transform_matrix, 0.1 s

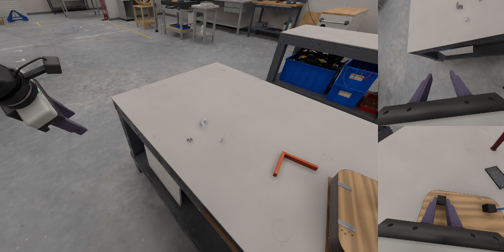R 357 -656 95, -31 -49 -82, -85 53 0, 27. L 513 342 257, 53 5 -85, -59 -70 -41, 57. Base. Camera 154 3 562, 76 2 -66, 3 -100 0
right matrix: -0.431 -0.848 -0.310 0.357 -0.692 0.531 -0.490 -0.656 0.579 0.003 -0.815 0.095; gripper: 0.027
left matrix: 0.609 -0.593 0.526 0.513 -0.717 -0.695 0.047 0.342 0.338 -0.406 -0.849 0.257; gripper: 0.057
base: 0.000 0.000 0.000

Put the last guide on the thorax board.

right matrix: -0.437 -0.843 -0.314 0.359 -0.688 0.538 -0.487 -0.654 0.579 0.003 -0.815 0.087; gripper: 0.000
